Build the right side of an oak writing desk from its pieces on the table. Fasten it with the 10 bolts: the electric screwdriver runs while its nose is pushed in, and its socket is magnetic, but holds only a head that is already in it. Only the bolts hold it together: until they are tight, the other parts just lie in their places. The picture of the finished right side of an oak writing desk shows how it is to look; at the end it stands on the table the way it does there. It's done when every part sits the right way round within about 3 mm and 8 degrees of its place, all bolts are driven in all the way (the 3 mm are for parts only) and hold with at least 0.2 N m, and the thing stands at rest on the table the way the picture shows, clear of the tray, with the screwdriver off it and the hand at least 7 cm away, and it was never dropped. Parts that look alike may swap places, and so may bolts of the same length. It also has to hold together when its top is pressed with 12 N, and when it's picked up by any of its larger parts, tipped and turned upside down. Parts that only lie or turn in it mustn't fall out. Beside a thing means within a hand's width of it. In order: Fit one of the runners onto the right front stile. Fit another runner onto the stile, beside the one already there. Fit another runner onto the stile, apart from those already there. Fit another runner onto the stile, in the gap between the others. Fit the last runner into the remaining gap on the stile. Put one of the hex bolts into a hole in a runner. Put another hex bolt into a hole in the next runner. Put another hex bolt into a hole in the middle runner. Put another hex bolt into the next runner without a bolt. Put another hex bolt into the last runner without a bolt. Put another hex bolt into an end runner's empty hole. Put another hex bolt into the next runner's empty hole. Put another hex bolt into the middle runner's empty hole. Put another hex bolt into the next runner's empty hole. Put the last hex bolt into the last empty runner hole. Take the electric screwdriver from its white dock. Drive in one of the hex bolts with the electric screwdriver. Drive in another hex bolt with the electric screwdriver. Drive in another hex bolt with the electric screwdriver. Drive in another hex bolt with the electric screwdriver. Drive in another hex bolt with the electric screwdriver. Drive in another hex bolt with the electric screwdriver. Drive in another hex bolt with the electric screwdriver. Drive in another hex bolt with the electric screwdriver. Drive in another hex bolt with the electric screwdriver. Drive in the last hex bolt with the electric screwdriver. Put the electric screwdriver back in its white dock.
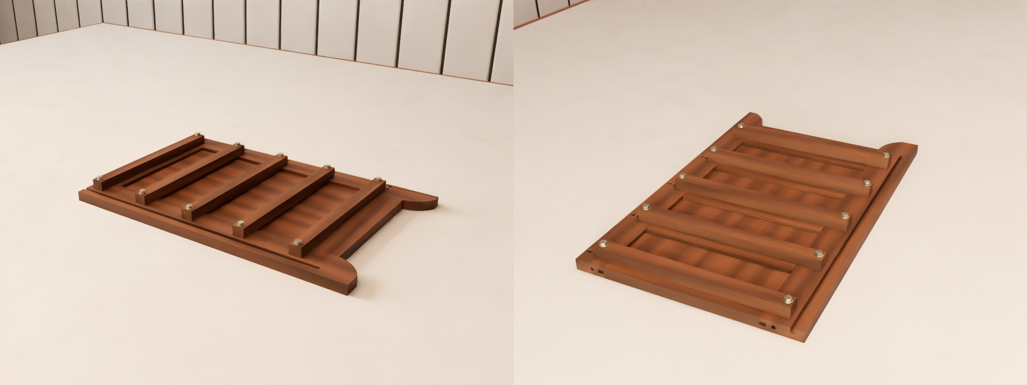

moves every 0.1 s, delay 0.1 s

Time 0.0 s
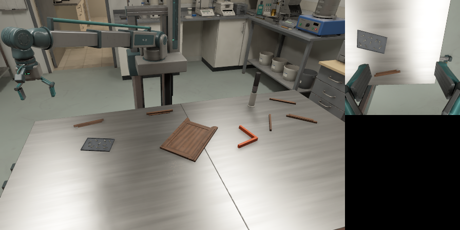C533 R368607445500600501403500476096e378555468

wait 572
R500498500
R500493500500501500500
R501487503500505500500
R503483510500512500500
R507485523500520500500
R512493539500527500500
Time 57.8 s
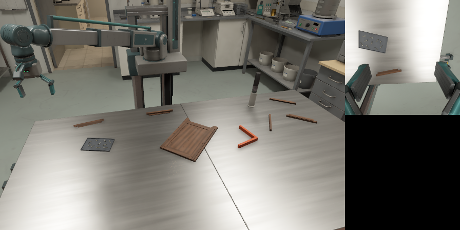C533 R368603446500600501402500483096e379551470

R515504552500530500474
R516514560500530500500
R516521562500528500500
R516525562500526500500
R516529561500524500500
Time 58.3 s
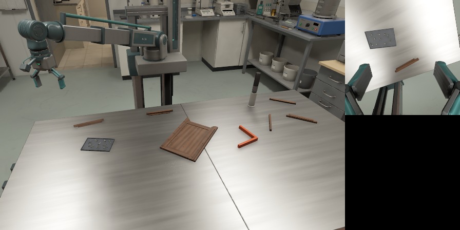C533 R374606467500600500402500522082e386556492

R514532560500523500500
R513536559501522500500
R513540558501521500500
R515542557501520500500
R516543554500520500500
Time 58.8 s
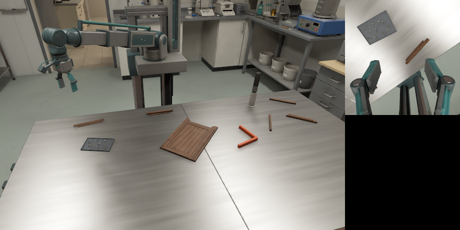C533 R379619491500600501414500551070e392569515

R516544552500520500500
R515546549500520500500
R513550548500520500500
R511553545500521500500
R510556542500521500500
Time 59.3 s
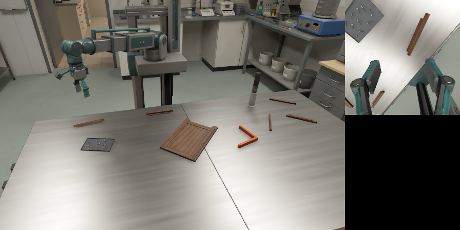C533 R385638511500600500431500572070e399586535

R509558537500521500500
R508558530500520500500
R507554523500519500500
R506545515500515500500
R504533509500510500500
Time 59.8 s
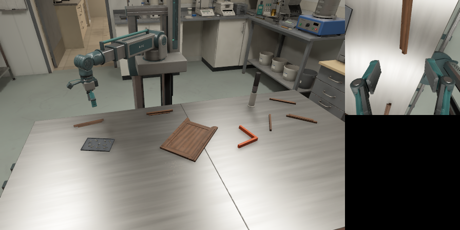C533 R388660524501600500454500589070e403604546

R502521504
R501511501
hold
hold
hold
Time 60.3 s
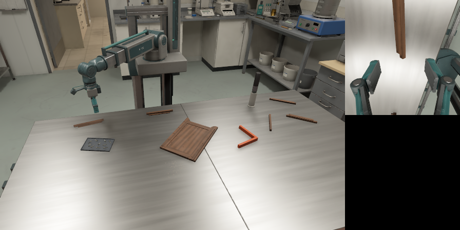C533 R389667526501600500459500591070e403609547

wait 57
R500500500500500500460
R499503498
R497507495
R496514492
R495521489
R496527489
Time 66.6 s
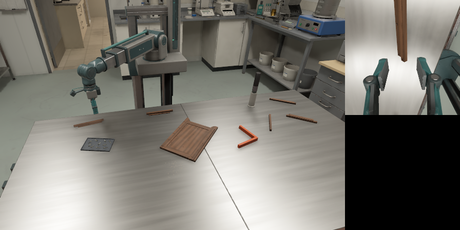C533 R388671524501600500459500591031e402612545

R496531491
R497530495
R498526497
R499519499
R499514500
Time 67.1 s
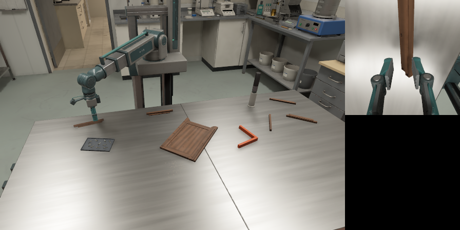C533 R387682521501600500459500591030e401621542

R499511501
R499511501
R499509501
R499507500
R500505501
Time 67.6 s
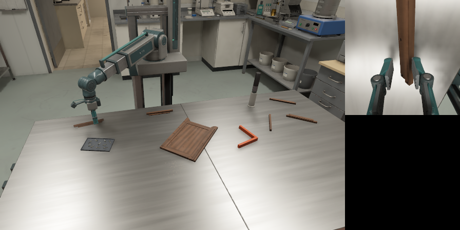C533 R386686522501600500459500591031e400624542

R500505501
R500505501
R500505501
R499505501
R498503503
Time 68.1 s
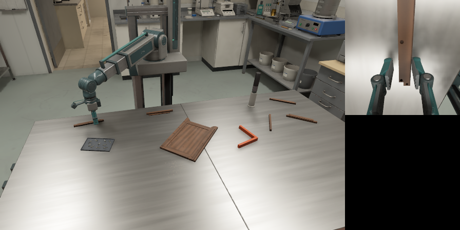C533 R386687522500600501459500591030e400625543

R497500506
R497499507
R498498507
hold
hold
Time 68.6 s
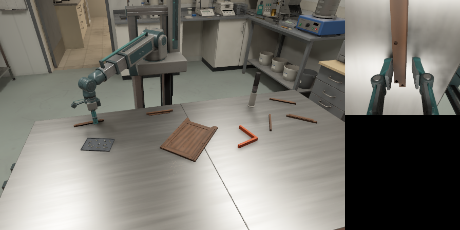C533 R385687525501600500459500591030e400625545

hold
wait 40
R500498500
R500495500
R500491500
R500488499500501500500
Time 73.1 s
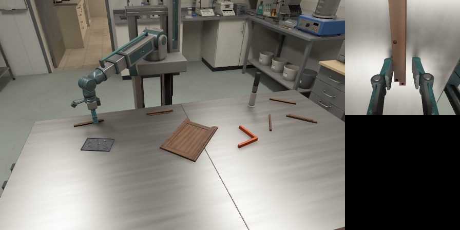C533 R385686525501600500459500591030e400624545

R501486496
R503487493500502500500
R504493490
R505500490
R503506493500501500500
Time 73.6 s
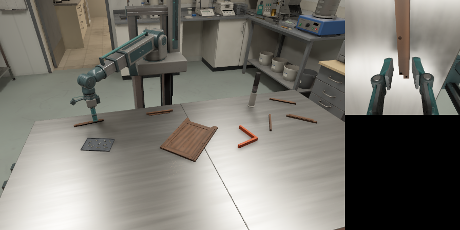C533 R386682522501600500461500592030e400621543

R502508496
R501508499
R500508500
hold
hold
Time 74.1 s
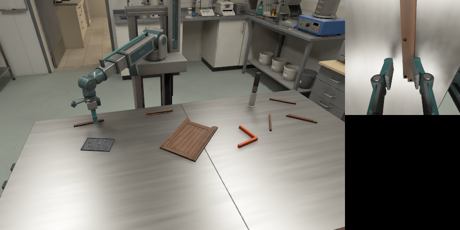C533 R387685521501600500462500592030e401623542

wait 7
R500501500
R500501502
R499501504
R498501505
R498501505
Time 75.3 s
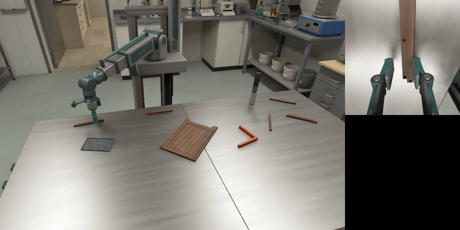C533 R387685522500600500462500592030e400623543

R498502504
R498503504
R498504505
R498504505
R498504505
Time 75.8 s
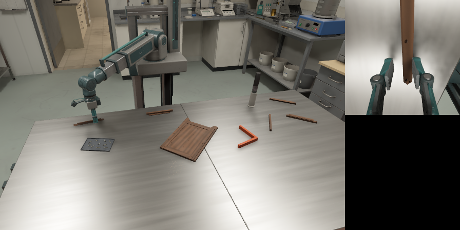C533 R386685524500600501461500592031e400624545

R497503505
R497502507
R496501508
hold
hold
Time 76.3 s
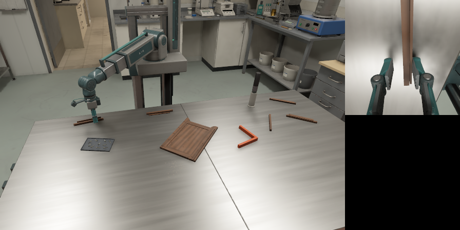C533 R385686527501600500462500592030e399625547

hold
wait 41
R500497500
R500495500
R500490499
R500488497
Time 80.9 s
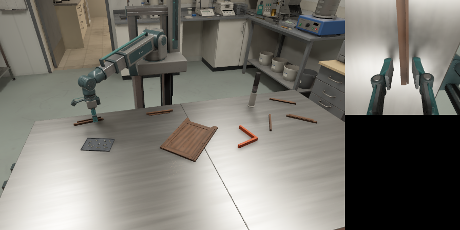C533 R384685527501600500461500592030e399623547

R502487494
R504489490
R505493488
R505498488
R504502491
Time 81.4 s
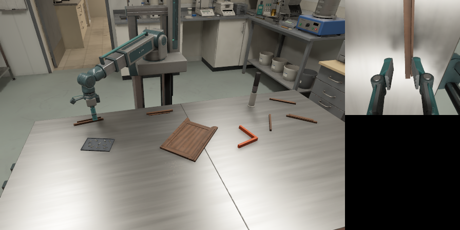C533 R386681524500600500461500592030e400620544

R503505494
R501507497
R500508499
R500507501
R500505503
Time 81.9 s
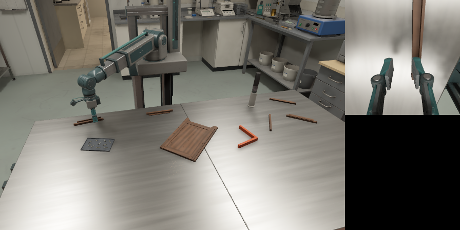C533 R386683522501600500462500592030e400622543

R499502505
R498501507
R497502508
R497502508
R497502508
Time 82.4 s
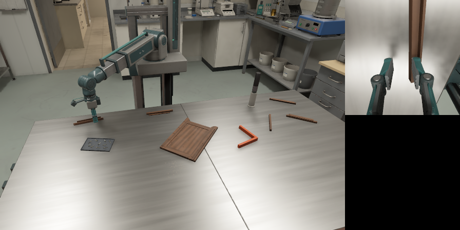C533 R386684524501600500461500592030e400623545

R497501507
R496502507
R496502507
R496502507
R497502507
